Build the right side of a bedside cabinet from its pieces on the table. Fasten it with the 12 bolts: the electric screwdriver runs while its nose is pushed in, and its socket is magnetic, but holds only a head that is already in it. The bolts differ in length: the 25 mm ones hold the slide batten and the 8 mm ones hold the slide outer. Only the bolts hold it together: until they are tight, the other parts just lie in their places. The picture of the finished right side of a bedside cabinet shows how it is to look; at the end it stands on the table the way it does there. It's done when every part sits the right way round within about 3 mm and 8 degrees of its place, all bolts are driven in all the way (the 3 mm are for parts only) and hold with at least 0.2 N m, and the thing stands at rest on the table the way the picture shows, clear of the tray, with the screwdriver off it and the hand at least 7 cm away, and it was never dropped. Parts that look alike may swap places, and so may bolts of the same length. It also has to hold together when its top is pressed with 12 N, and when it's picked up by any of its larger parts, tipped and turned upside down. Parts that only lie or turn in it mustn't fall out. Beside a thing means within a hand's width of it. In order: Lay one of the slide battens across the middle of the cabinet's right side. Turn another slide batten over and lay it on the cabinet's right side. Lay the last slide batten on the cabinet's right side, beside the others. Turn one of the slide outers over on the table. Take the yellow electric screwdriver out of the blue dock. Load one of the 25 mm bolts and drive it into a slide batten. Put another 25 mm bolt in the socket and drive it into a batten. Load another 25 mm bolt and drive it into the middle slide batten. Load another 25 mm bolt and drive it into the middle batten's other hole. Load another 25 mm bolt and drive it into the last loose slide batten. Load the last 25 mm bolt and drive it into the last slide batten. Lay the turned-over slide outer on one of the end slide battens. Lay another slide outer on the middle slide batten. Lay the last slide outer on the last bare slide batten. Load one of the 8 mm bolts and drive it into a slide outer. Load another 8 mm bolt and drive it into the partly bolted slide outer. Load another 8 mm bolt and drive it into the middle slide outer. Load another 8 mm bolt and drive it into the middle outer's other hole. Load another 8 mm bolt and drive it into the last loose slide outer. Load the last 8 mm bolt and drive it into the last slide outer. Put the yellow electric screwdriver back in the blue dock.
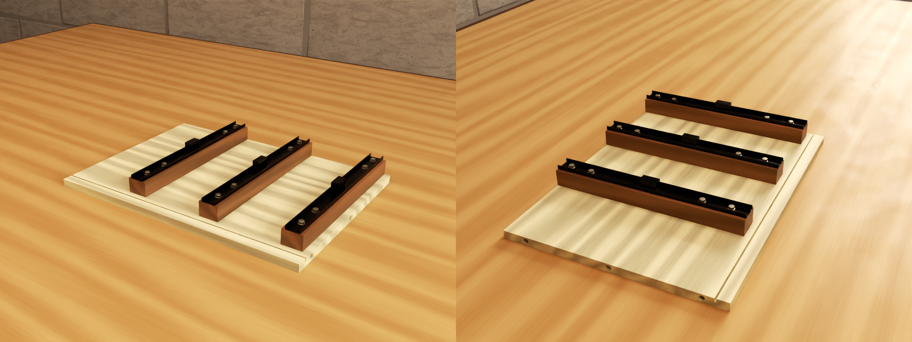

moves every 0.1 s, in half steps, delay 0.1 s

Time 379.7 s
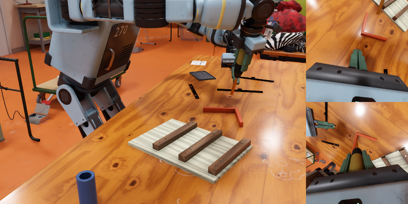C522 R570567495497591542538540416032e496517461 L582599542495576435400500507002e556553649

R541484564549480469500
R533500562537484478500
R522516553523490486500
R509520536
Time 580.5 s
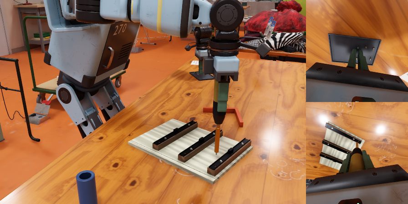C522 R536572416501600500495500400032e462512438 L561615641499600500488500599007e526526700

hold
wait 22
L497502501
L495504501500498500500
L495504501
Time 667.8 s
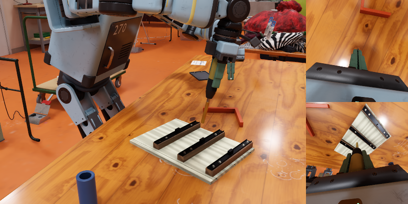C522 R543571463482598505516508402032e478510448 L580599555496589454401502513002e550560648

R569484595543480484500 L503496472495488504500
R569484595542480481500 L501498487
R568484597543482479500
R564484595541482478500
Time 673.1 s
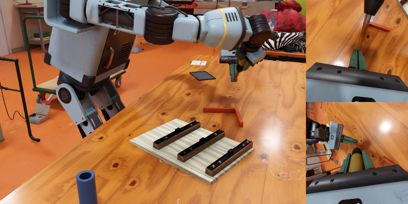C522 R580574525504571570544562435032e502530476 L581599549497587451400500505002e551560646

R501502503502536536500
R501500503502536536500
R499500502500536535500
R499500502501536533500
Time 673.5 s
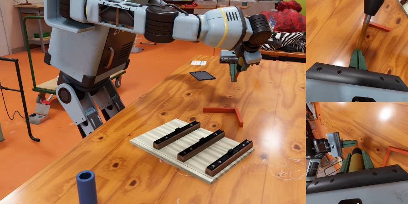C522 R580574525504571570511570429032e502529476 L581599549497587451400500505001e551560646

R499500502503536534500
R501500503502536536500
R501500503502536536500
R501500503503536534500
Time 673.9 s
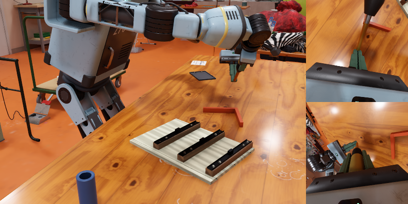C522 R580575525504572570474568432032e502528475 L581599549497587451400500505001e551560646

R499500502503534534500
R499500502501530529500
R500502504501524522500
R501502503501514514500
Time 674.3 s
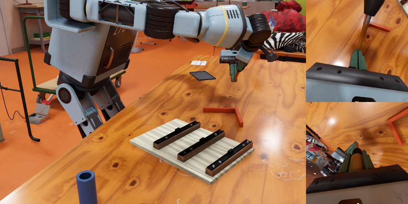C522 R580575525504572569441558443032e502526475 L581599549497587451400500505001e551560646

hold
R501500503
hold
R499500502501500498500
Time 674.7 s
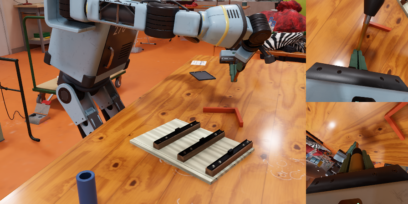C522 R580575525504572569434554447032e502526476 L581599549497587451400500505002e551560646

hold
hold
R501500503
hold
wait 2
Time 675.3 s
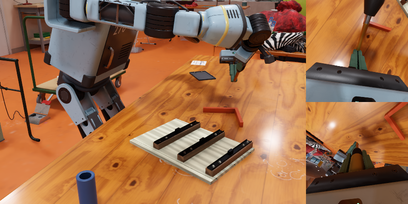C522 R580575525504572569434554448032e502526476 L581599549497587451400500505002e551560646

hold
L499500497497500501514
L499500497497500501512
hold
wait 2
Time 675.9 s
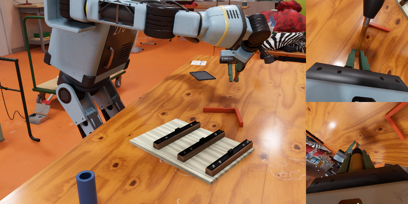C522 R580575526504572569434554448032e502527476 L581599549497587450400500505014e550561646

hold
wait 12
R499494495 L500494507
R499486486 L501484517
R495480474498498499500 L499480532503496502495
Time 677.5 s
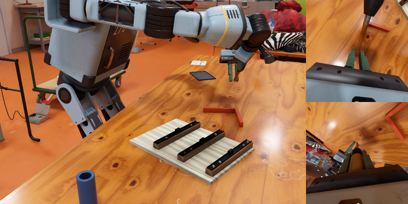C522 R580574524504572569434555448032e502526475 L581597551497587450400500505014e550560647

R488480462492494498500 L495482546506488506500
R477484449485490493500 L490492564507476511500
R466492433478484489500 L482504580511462516500
R458494419471478487500 L478512594514452520500
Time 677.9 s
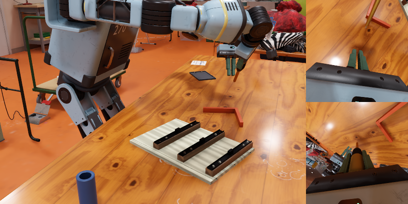C522 R577571515503577563440552440032e500523471 L580595562498589454401494491007e549558654

R454494409466474487500 L478516599515448521500
R452492406466472487500e460456450 L478518601517448522500
R449492406465472488500 L481516601515446521500
R447490405464472490500 L484514596514448520500
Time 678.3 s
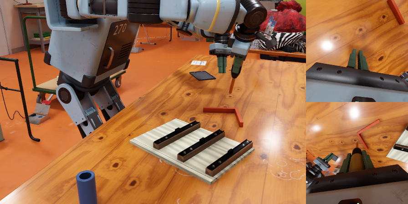C522 R567570496502590543459539418032e492515459 L575599583500593464414482453007e543556670

R449486403465470493500 L481512586513454517500
R451486403465470493500 L481510570512462512500
R452488406465470495500 L488508551509470508500
R456494415469472497500 L491506541508476507500
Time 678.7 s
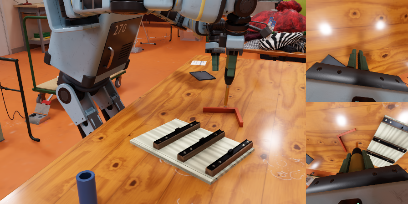C522 R554567472501599513483513402032e479506448 L571601601500596473438479424007e536549685

R464506432476478497500 L493506538506480506500
R476516455482486499500 L493506547506474506500
R491522480491494499500 L488508563509464508500
R498518496 L485510580514456508500
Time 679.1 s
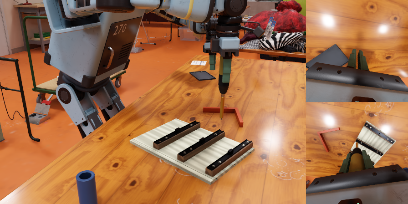C522 R549570462501600500495500400032e474505445 L570602610500597478453480414007e533546689

R500510500 L482514592514448508500
L479514597514444508500
L474512601515442507500
L475510599516444505500
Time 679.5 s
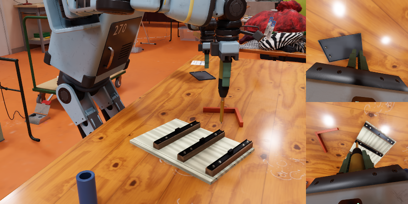C522 R549572462501600500495500400032e474507445 L565605630501599488491488401007e526533699

L476512598514446504500
L480522584511454504500
L485534559508466502500
L492536533506480501500
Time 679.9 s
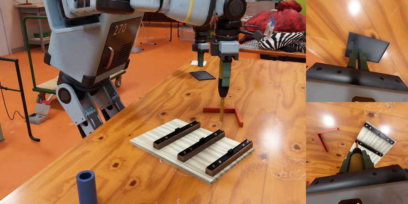C522 R549572462501600500495500400032e474507445 L560610650501600499531499405007e521515704

L496530514
L500520504
L502508501
hold
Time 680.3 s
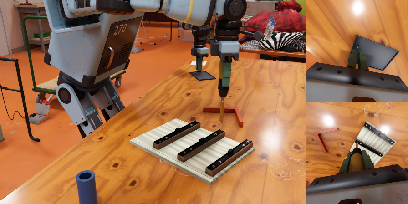C522 R549572462501600500495500400032e474507445 L560615652500600500534500406007e522517704

hold
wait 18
L500500500500500500505
L502502501
L506506501
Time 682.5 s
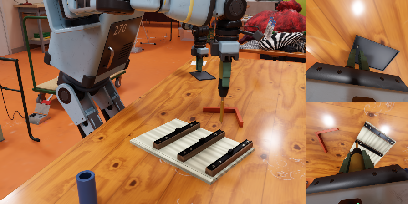C522 R549572462501600500495500400032e474507445 L560615652500600500534500406012e522517704

L508508502500498500500
L508508502
L504508500
L503506499
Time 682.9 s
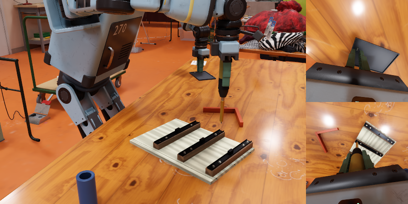C522 R549572462501600500495500400032e474507445 L562617652500600500534500406012e522520704

L501504498
L500504500
L500506500
L500500500
hold
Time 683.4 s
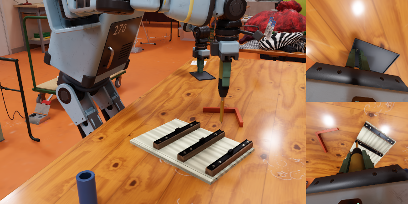C522 R549572462501600500495500400032e474507445 L562617652500600500534500406012e522521703

hold
hold
hold
hold
L500500500500500500496
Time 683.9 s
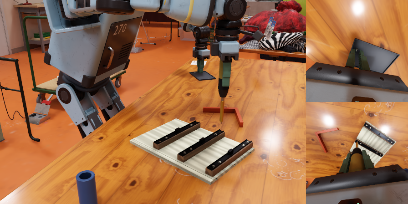C522 R549572462501600500495500400032e474507445 L562617652500600500534500406012e522520703

hold
hold
hold
L500502500
L500504500
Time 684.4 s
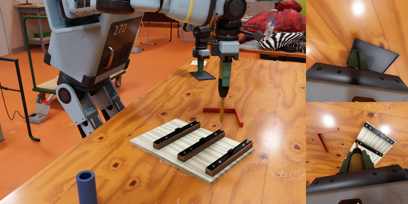C522 R549572462501600500495500400032e474507445 L562617652500600500534500406007e522521703

L499506502
L499506502
L500504500500500500493
hold
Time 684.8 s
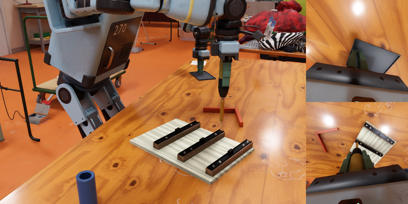C522 R549572462501600500495500400032e474507445 L562618652500600500534500406006e522521703

hold
hold
hold
hold
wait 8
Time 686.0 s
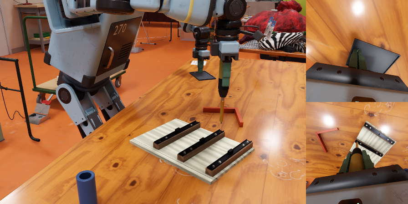C522 R549572462501600500495500400032e474507445 L562618652500600500534500406002e522521703

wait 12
R500500500
R498508499
R498518499
R498524499
R497524501
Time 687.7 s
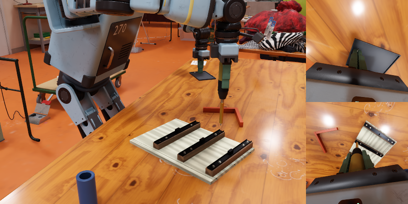C522 R549574461501600500495500400032e473508445 L562618652500600500534500406002e522521703

R497518501
R500512500
R502510501
R501510503
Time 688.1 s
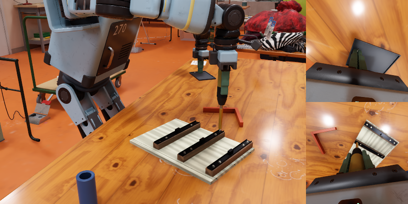C522 R548579461501600500495500400032e474510445 L562618652500600500534500406002e522521703

R499506502
hold
hold
hold
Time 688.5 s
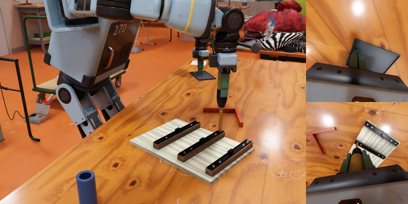C522 R548580462501600500495500400032e474511445 L562618652500600500534500406002e522521703

hold
hold
hold
hold
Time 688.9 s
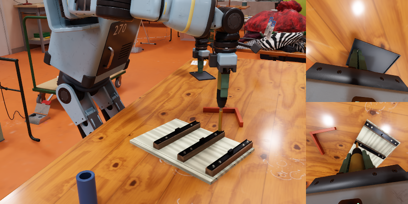C522 R548580462501600500495500400032e474511445 L562618652500600500534500406002e522521703

R502496501
hold
hold
hold
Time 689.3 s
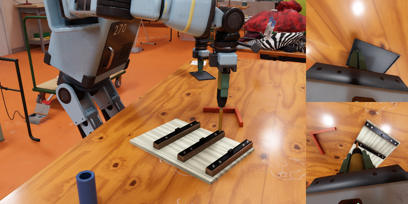C522 R548580462501600500495500400032e474511445 L562618652500600500534500406002e522521703

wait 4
R500500500
R500504500
R502508501
R500510500
R500516500
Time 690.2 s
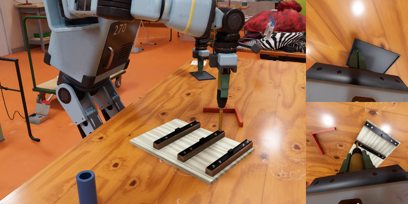C522 R548581462501600500495500400032e474511445 L562618652500600500534500406002e522521703

R500516500
R500516500
hold
hold
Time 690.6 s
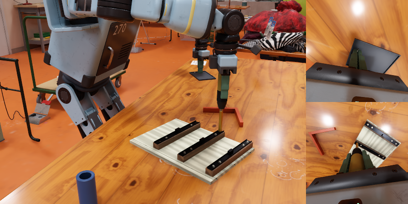C522 R548581462501600500495500400032e474511445 L562618652500600500535500406002e522521703

R500516500
hold
R498518499
hold
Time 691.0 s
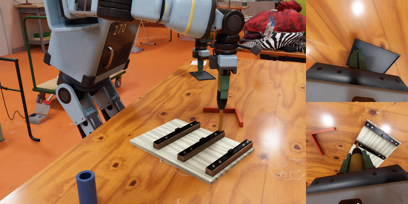C522 R548582462501600500495500400032e474511445 L562618652500600500535500406002e522521703

hold
R500518500
hold
R500518500
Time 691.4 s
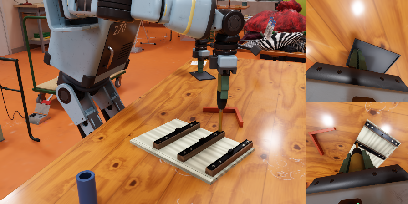C522 R548582462501600500495500400032e474512445 L562618652500600500535500406002e522521703

hold
R500518500
hold
R500518500
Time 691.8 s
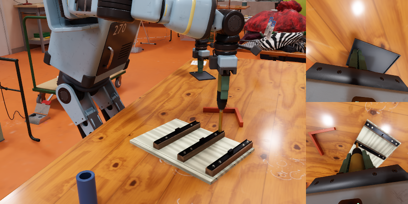C522 R548582462501600500495500400032e474512445 L562618652500600500535500406002e522521703

hold
R500520500
hold
hold
